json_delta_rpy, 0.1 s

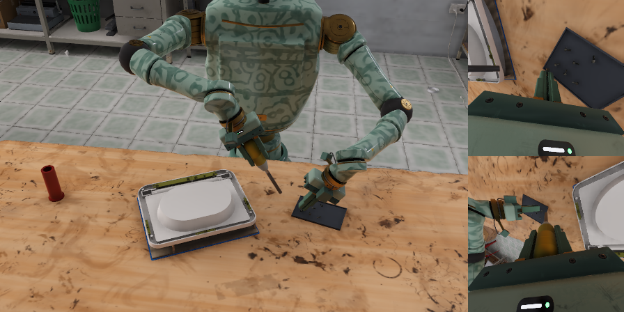R 514 25 212, 0 50 -87, 26 -84 -48, 33. L 512 166 48, -4 -51 -86, -1 86 -51, 2. Base. Camera 1470 75 937, -79 -10 -60, -12 99 0

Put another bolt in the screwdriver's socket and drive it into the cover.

{"right": {"grip": 0.00}, "left": {"position": {"x": 0.3, "y": -3.5, "z": 0.3}, "rotation": {"roll": -0.7, "pitch": 3.1, "yaw": 5.4}, "grip": 0.00}}
